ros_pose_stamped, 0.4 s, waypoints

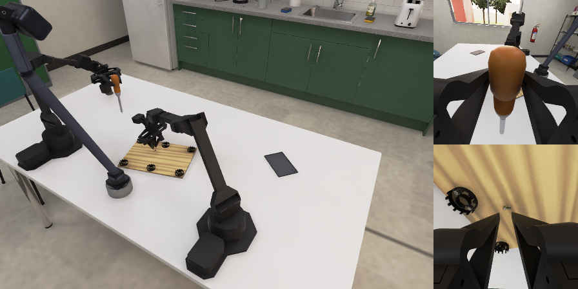R 261 42 798, 5 21 -98, -100 3 -5, 17. L 334 296 1024, -20 -97 -15, -98 20 2, 37. Camera -491 -757 1633, 68 40 -62, 52 -86 0
right_pose: {position: {x: 0.2610, y: 0.0421, z: 0.7976}, orientation: {x: -0.694, y: 0.711, z: 0.058, w: 0.094}}
right_gripper: {position: 0.0170}
left_pose: {position: {x: 0.3342, y: 0.2959, z: 1.0242}, orientation: {x: 0.486, y: -0.584, z: 0.407, w: 0.508}}
left_gripper: {position: 0.0366}

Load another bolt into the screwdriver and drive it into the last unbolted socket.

right_pose: {position: {x: 0.2598, y: 0.0416, z: 0.7984}, orientation: {x: -0.787, y: 0.611, z: 0.035, w: 0.078}}
left_pose: {position: {x: 0.3342, y: 0.2959, z: 1.0243}, orientation: {x: 0.484, y: -0.585, z: 0.409, w: 0.507}}
left_gripper: {position: 0.0324}
